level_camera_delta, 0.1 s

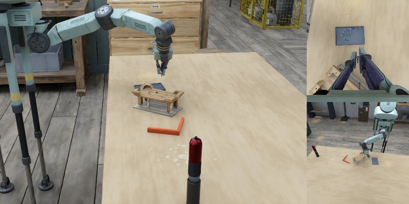R 34 626 1779, -6 90 42, 98 -2 19, 6. Base. Camera 760, 0 41 91, 100 0 0

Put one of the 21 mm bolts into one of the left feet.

R505488454522523502499 B500500500
